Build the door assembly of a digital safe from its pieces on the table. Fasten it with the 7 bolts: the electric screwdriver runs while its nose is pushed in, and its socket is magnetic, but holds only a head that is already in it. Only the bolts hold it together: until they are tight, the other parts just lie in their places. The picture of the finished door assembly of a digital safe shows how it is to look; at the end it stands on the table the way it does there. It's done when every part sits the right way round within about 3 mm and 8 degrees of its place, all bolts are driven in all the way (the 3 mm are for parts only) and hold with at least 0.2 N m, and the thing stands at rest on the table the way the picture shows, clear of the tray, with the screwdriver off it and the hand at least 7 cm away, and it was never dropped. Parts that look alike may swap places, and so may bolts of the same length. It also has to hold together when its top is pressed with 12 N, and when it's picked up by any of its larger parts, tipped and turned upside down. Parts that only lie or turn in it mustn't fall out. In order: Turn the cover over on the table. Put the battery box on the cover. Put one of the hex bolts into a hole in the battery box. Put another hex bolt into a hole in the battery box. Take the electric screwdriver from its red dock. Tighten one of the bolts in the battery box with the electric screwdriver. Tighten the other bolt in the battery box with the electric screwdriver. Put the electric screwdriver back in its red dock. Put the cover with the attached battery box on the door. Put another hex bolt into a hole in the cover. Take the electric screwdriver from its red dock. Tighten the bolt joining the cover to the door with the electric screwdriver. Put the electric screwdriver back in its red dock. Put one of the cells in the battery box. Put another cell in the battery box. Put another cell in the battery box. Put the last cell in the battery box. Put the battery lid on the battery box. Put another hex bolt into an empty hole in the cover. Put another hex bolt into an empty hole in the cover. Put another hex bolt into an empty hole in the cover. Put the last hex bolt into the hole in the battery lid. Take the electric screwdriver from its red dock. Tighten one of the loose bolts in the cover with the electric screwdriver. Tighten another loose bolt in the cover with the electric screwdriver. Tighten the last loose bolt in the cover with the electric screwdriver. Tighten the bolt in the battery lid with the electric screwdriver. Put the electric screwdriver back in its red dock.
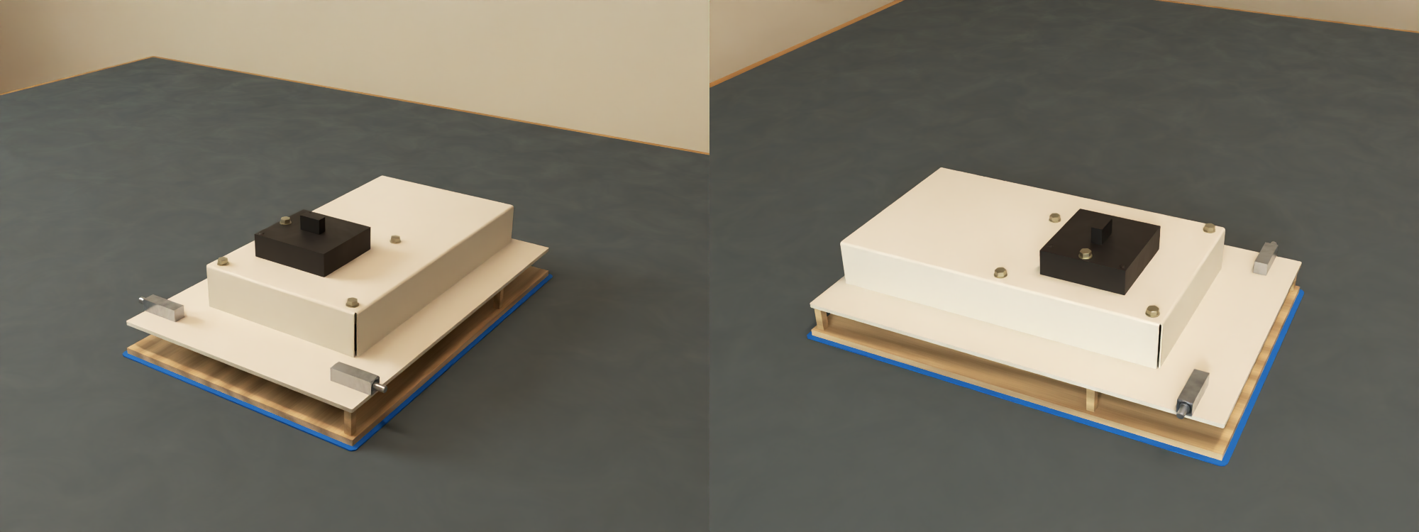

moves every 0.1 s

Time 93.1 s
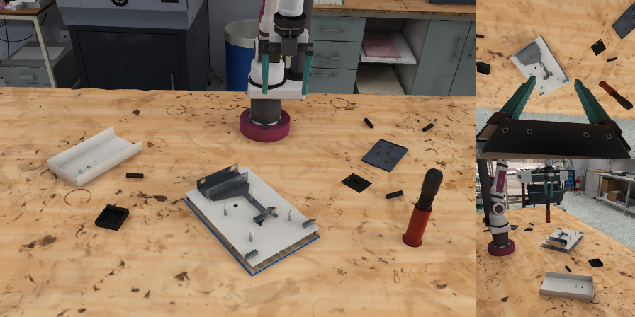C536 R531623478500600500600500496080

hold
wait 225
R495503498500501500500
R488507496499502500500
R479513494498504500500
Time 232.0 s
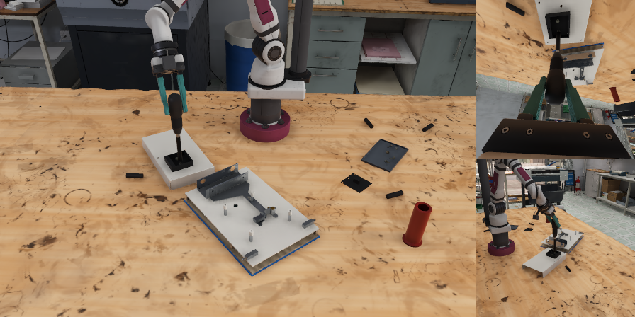C536 R464650501517582445595500530037

R500501500
R499502500
R499502499
R499502499
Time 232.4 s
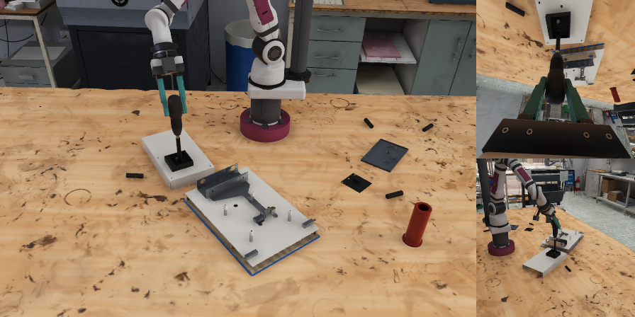C536 R463651500517582445595500530037

R500502499
R500502500
R500501501
R500501501
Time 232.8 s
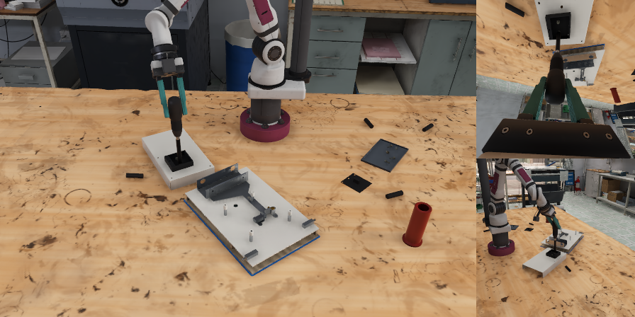C536 R463652500517582445595500530037

R501501500
hold
R501502500
hold
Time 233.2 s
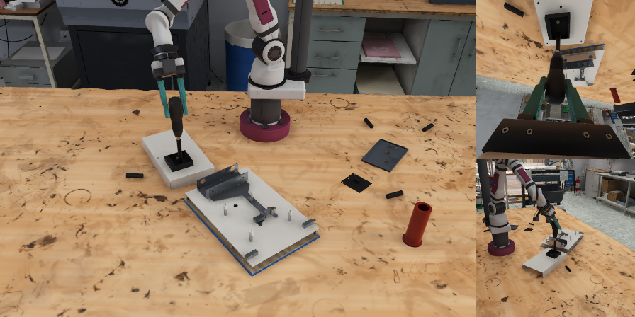C536 R464652500517582445595500530037

hold
hold
hold
hold
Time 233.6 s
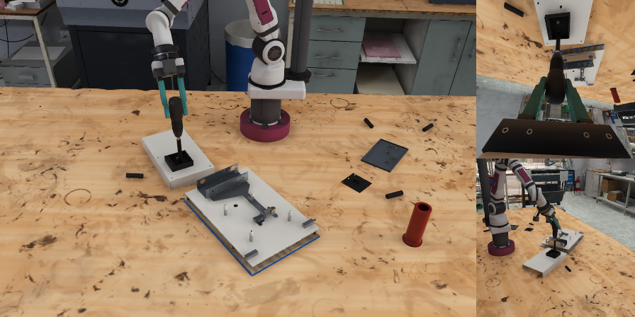C536 R464652500517582445595500530037

hold
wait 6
R500501499
R501501499
R501501500
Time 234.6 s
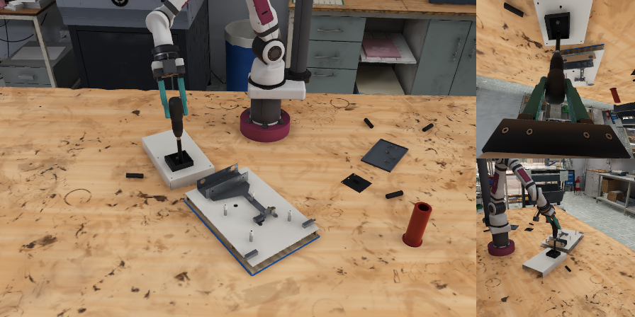C536 R464652500517582445595500530037

R501501501
R500500501
R499500501
hold
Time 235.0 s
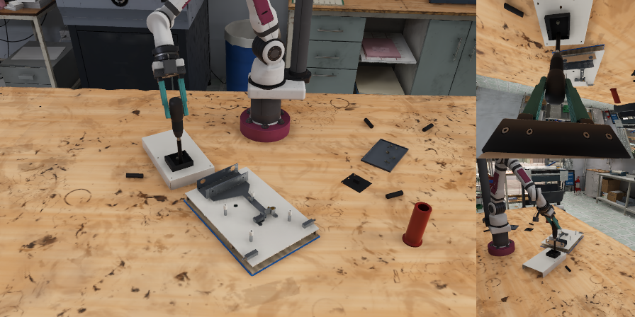C536 R464653501517582445595500530037

R499500500
R499500499
hold
R500500498
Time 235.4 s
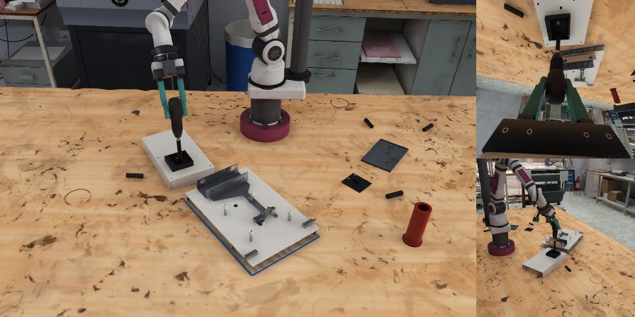C536 R463653500517582445595500530037

R501500499
hold
hold
R500501500
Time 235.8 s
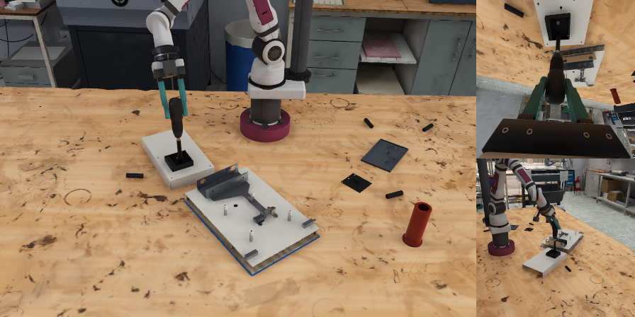C536 R464653500517582445595500530037

hold
R500502500
hold
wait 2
R500502500
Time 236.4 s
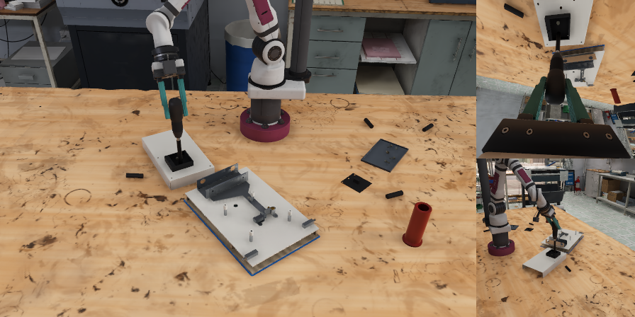C536 R464653500517582445595500530037

R500503500
hold
hold
R501503500
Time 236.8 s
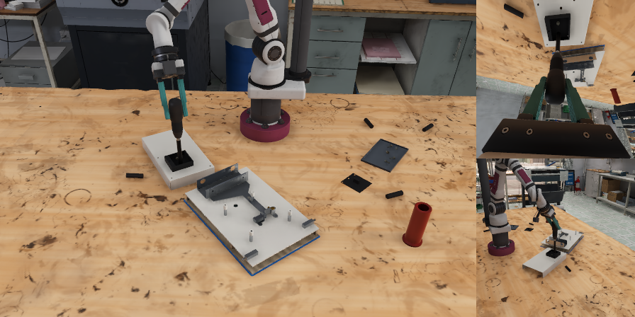C536 R464653500517582445596500530037

hold
R501503500
R501504500
hold
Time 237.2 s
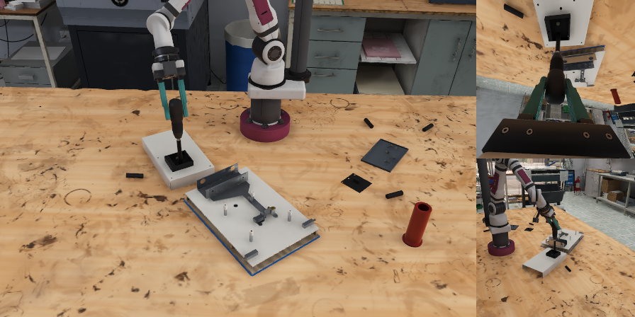C536 R464654501517582445596500530037

hold
R500504500
hold
hold
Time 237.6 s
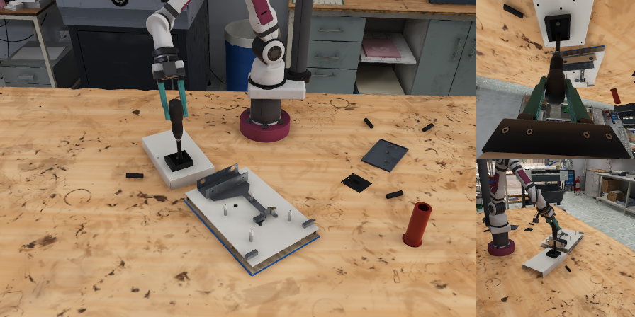C536 R464654501517582445596500530037

R501503499
R501504499
hold
R501504500
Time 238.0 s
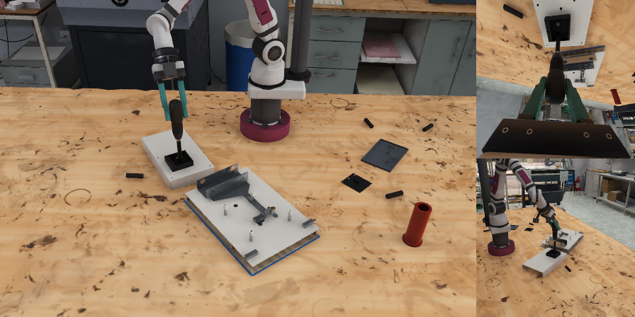C536 R464654500517582445596500530037

hold
R500504500
hold
hold
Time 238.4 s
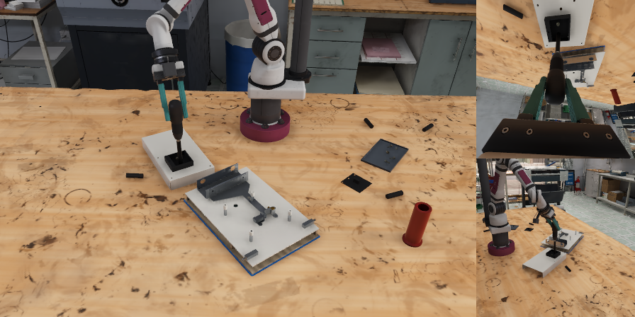C536 R464655501517582445596500530037

hold
hold
hold
hold
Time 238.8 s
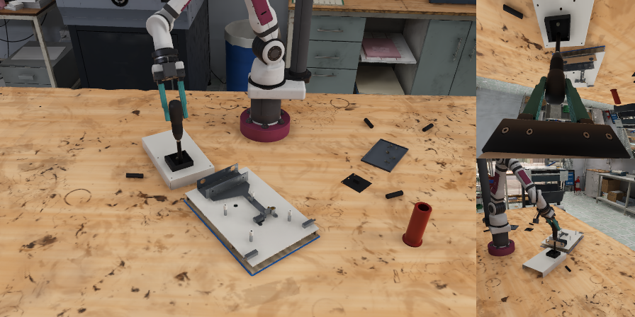C536 R464655500517582445596500530037

hold
hold
hold
hold
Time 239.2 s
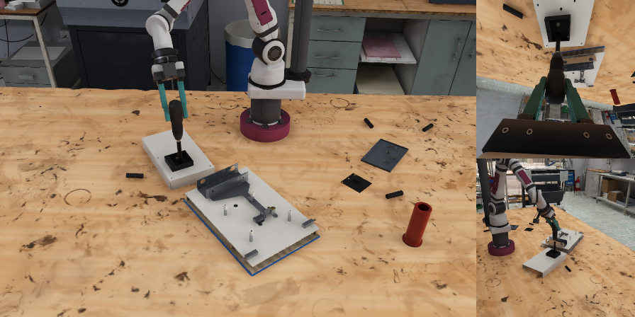C536 R464655500517582445595500530037

hold
hold
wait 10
R501500500
R501495500
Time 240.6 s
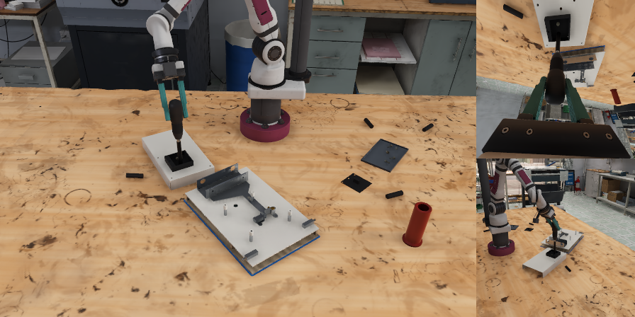C536 R464654501517582445596500530037

R500489500
R500481499
R498477503
R493479512
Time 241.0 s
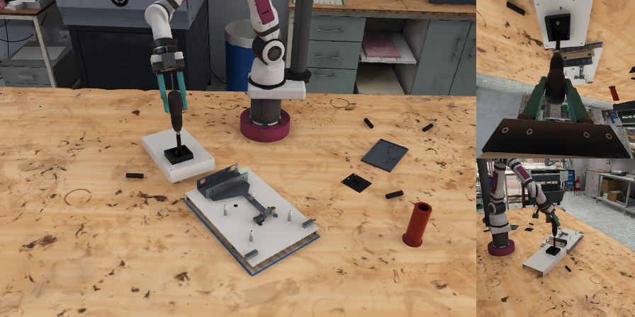C536 R463647502518581445595500530037

R490486518
R492498514
R495505507
R497504503
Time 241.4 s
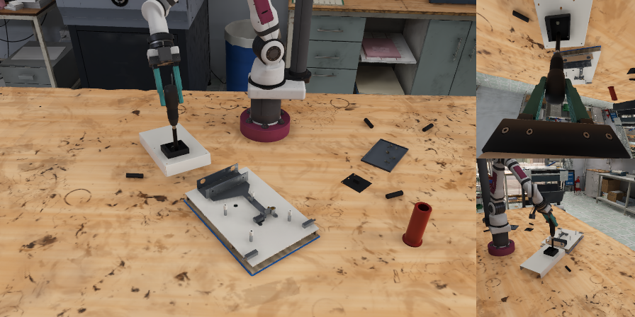C536 R460647506517581444595500530037

R499501502
hold
hold
hold
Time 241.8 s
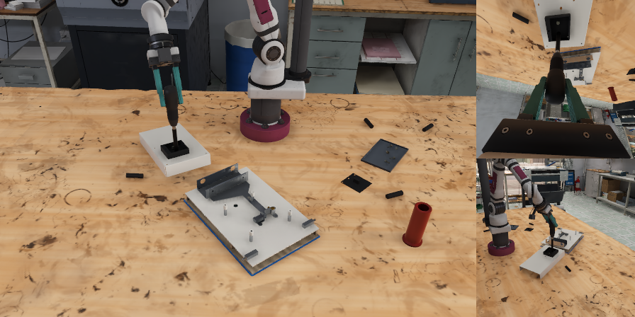C536 R460647507517582445595500530037

hold
hold
hold
hold
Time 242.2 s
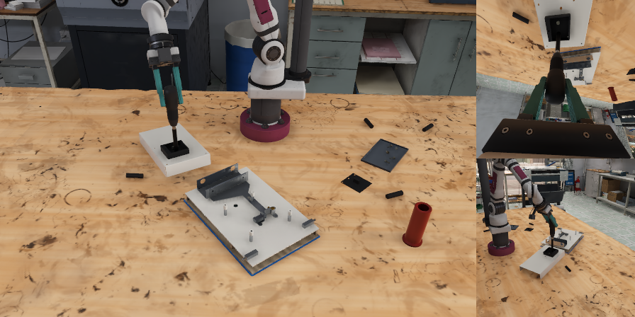C536 R460647507517581445595500530037

hold
hold
hold
hold
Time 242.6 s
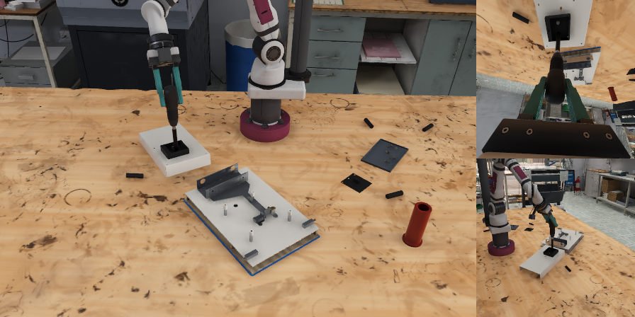C536 R460647507517581445595500530037

hold
hold
hold
hold
hold
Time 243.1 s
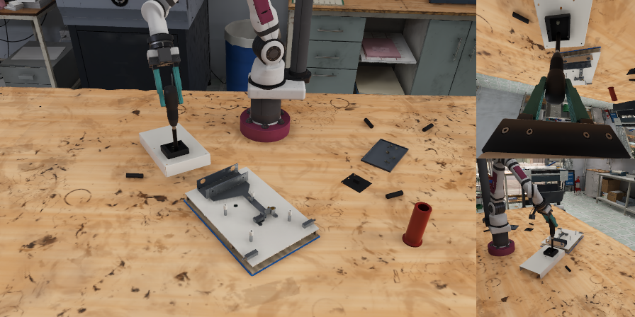C536 R460647507517581445595500530037

hold
hold
hold
hold
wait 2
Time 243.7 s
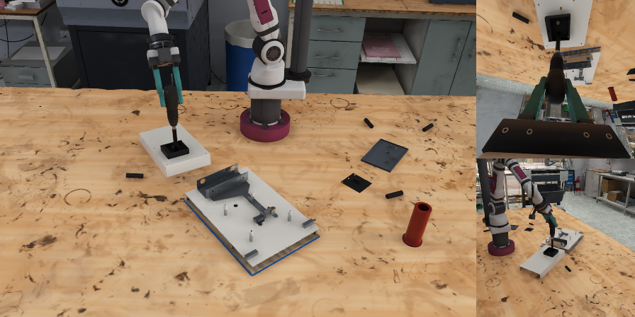C536 R460647507517581445595500530037

hold
hold
hold
hold
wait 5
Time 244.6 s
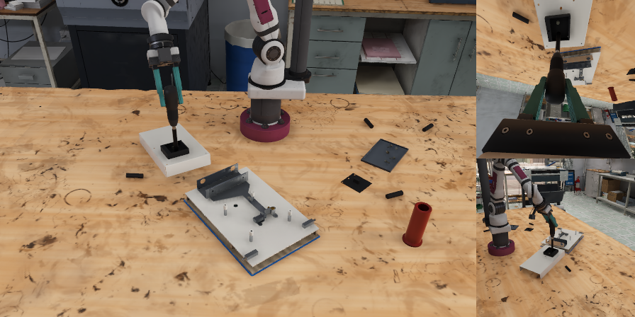C536 R460647507517581445595500530037

hold
hold
hold
hold
hold
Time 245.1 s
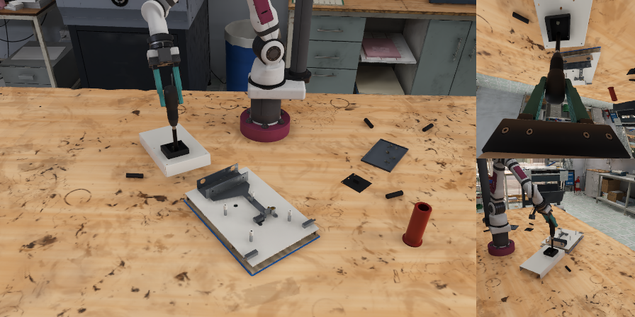C536 R460647507517581445595500530037

hold
hold
hold
hold
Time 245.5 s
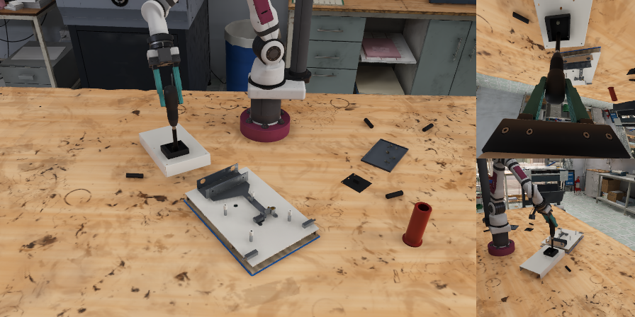C536 R460647507517581445595500530037

hold
hold
hold
hold
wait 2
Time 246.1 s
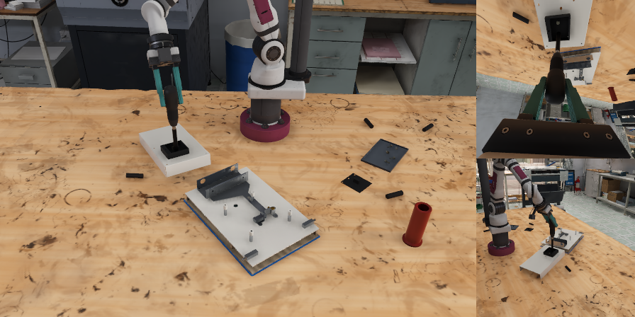C536 R460647507517581445595500530037

hold
hold
hold
hold
hold
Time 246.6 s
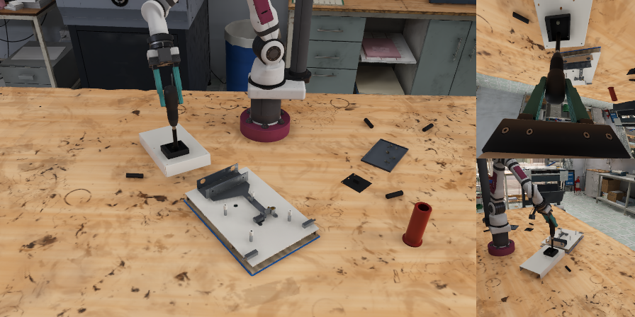C536 R460647507517581445595500530037

hold
hold
hold
hold
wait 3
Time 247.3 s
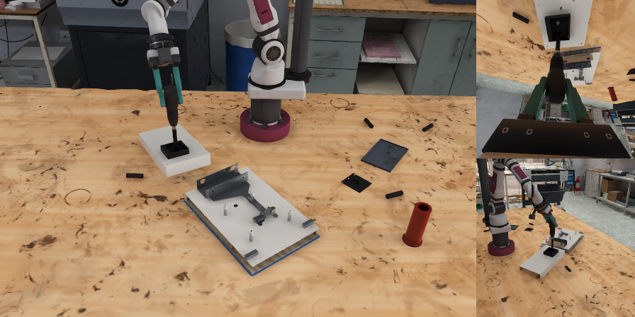C536 R460647507517581445595500530037

hold
hold
hold
hold
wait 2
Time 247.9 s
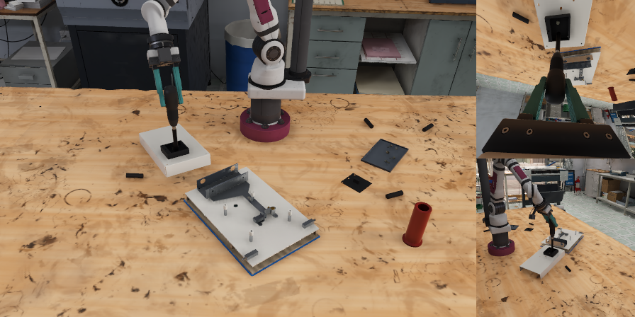C536 R460647507517581445595500530037

hold
hold
hold
hold
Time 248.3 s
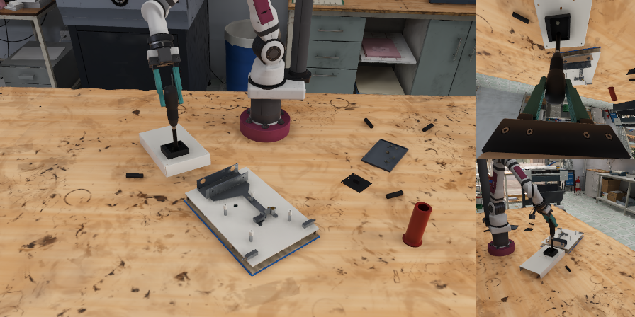C536 R460647507517581445595500530037

hold
hold
hold
hold
hold
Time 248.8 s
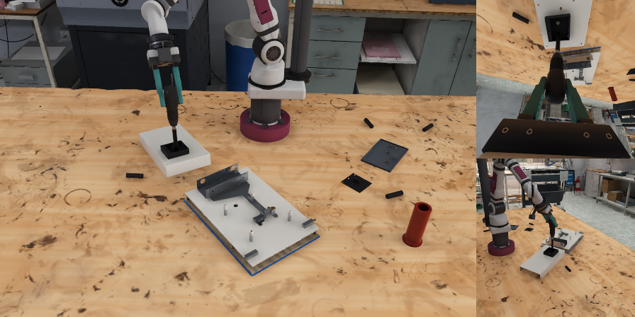C536 R460647507517581445595500530037

R500502500
R500506500
R501508500
R501508501
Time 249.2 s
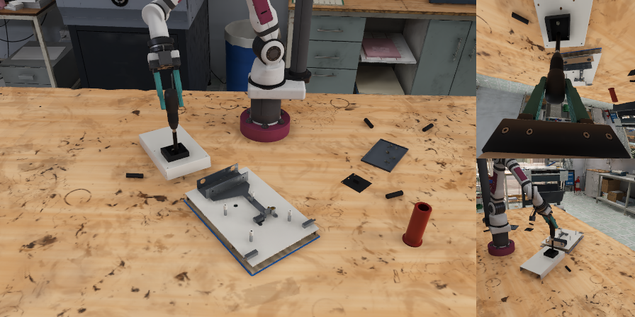C536 R460650506517581444595500530037

R500507501
R500506500
R500504500
R500503500
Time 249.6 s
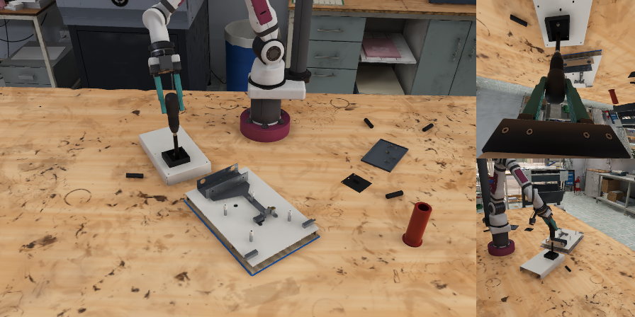C536 R461652506517582445595500530037

R501502498502500501500
R502501496503500502500
R503501495504500502500
R503501494504500502500
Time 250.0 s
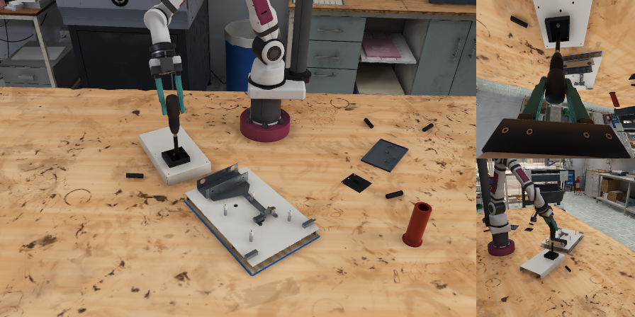C536 R461653505515584449596501530037

R504501493505500503500
R505501493505500503500
R504501494505500502500
R504501494504500502500
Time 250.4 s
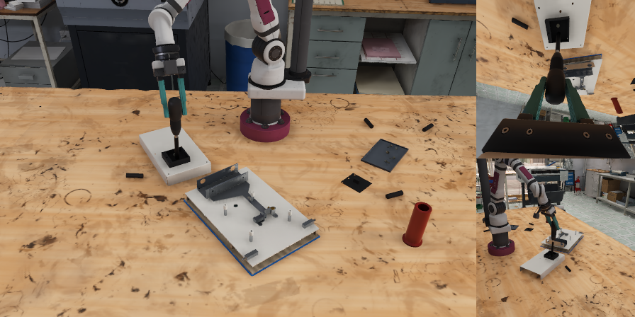C536 R463653502512588455595502530037

R504501493504500502500
R504500492504500503500
R504500493505500503500
R504500493505500503500
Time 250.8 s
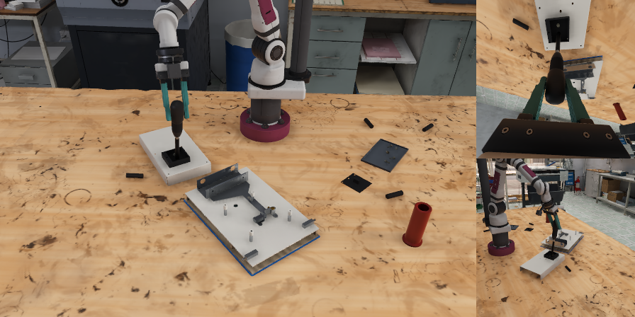C536 R465654499508592463595504530037

R503500494504500502500
R503499495503500502500
R502499497
hold
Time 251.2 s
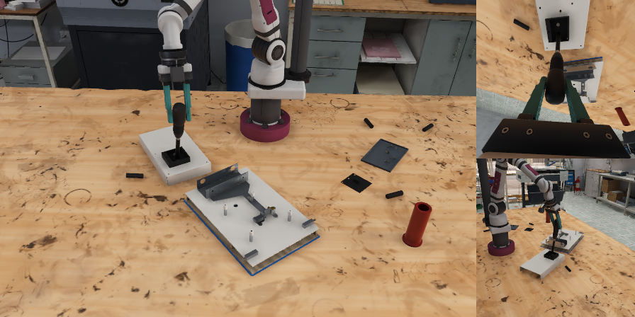C536 R466654497505594467595505530037

R500499500
hold
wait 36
R500498500
R500493500
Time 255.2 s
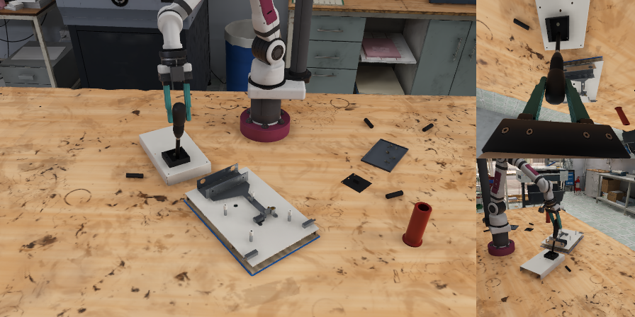C536 R466654497505594467595505530037

R500487501
R497484506498499499500
R493485511494499497500
R488488518491500495500
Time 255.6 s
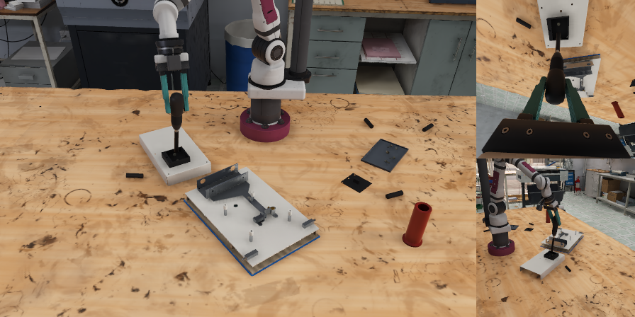C536 R464648500509592461595504531037

R485490524489500494500
R485492525488500493500
R487494522490500494500
R491499515494500497500
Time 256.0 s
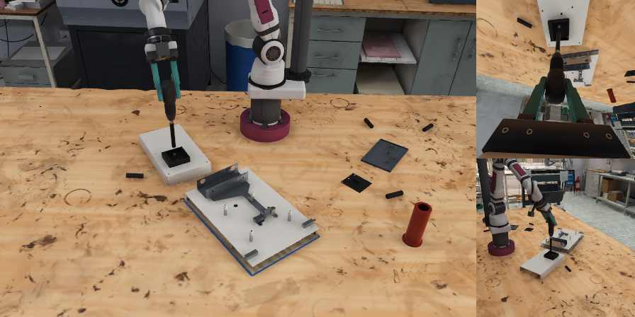C536 R459644509516583447595500530037

R496506507497500499500
R499506502
R500503501
hold
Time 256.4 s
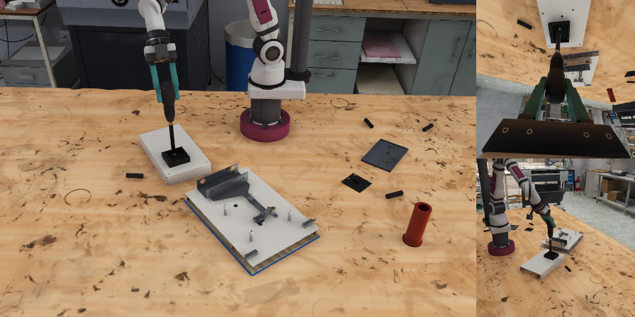C536 R458646511517582445595500530037

hold
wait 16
R500500501
R500502501
R500504500
